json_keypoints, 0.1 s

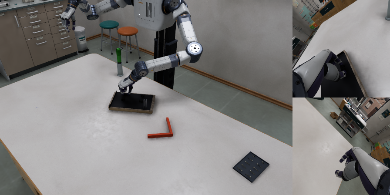R 549 -300 340, 0 0 -100, 98 18 0, 17, tips 15 24 125, 15 69 126, 6 44 74, -10 40 66, -21 39 59. L 535 206 44, -3 -2 -100, -59 81 0, 7, tips 15 -32 124, 16 -63 125, 7 -45 63, -10 -43 56, -22 -42 51. Base. Camera 1297 1085 856, -59 -55 -59, -68 73 0
{"right": {"points": [548.4, -299.8, 460.4, 530.5, -302.9, 340.3, 567.3, -296.2, 340.5], "thumb": [14.9, 24.1, 124.7], "index": [15.5, 69.2, 125.6], "middle": [5.8, 43.6, 74.2], "ring": [-9.9, 40.1, 65.9], "little": [-21.3, 39.1, 59.5]}, "left": {"points": [538.1, 207.9, 163.8, 527.0, 216.8, 43.9, 542.7, 195.1, 43.9], "thumb": [14.9, -31.9, 123.8], "index": [15.5, -62.8, 124.7], "middle": [6.9, -44.5, 62.9], "ring": [-10.5, -42.8, 55.7], "little": [-21.8, -41.8, 50.6]}, "base": [0.0, 0.0, 0.000]}

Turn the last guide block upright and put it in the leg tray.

{"right": {"points": [548.6, -299.7, 460.3, 530.9, -302.8, 340.2, 567.4, -296.1, 340.4], "thumb": [14.6, 24.5, 124.1], "index": [14.6, 69.6, 125.4], "middle": [5.7, 43.7, 74.5], "ring": [-9.9, 40.0, 66.0], "little": [-21.3, 39.3, 58.6]}, "left": {"points": [540.1, 205.7, 163.8, 531.0, 211.9, 43.9, 542.7, 195.6, 43.9], "thumb": [15.5, -41.8, 120.8], "index": [17.0, -53.8, 122.2], "middle": [6.9, -44.5, 62.8], "ring": [-10.3, -42.6, 55.8], "little": [-21.3, -41.8, 50.5]}, "base": [0.0, 0.1, 0.000]}
